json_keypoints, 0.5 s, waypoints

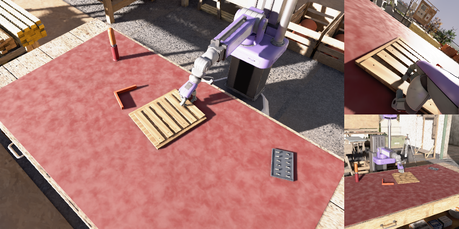R 662 22 11, 1 9 -100, 98 -20 -1, 9, tips 17 26 105, 18 68 105, 7 33 70, -8 29 64, -17 31 57. Base. Camera 1446 572 1092, -48 -41 -77, -64 77 0
{"arm": {"points": [660.9, 11.5, 130.2, 647.4, 25.2, 10.9, 676.0, 19.4, 10.5], "thumb": [17.3, 26.3, 104.7], "index": [17.8, 68.3, 104.6], "middle": [6.9, 32.6, 70.5], "ring": [-8.1, 28.6, 64.5], "little": [-17.3, 30.6, 56.9]}, "base": [0.0, 0.0, 0.000]}

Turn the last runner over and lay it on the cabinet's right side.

{"arm": {"points": [659.4, 10.3, 130.2, 650.4, 23.0, 10.8, 669.9, 19.0, 10.6], "thumb": [18.0, 31.2, 103.1], "index": [18.5, 61.5, 102.3], "middle": [6.9, 32.5, 70.2], "ring": [-8.0, 28.7, 62.9], "little": [-16.8, 30.7, 58.2]}, "base": [-0.7, -0.1, 0.000]}
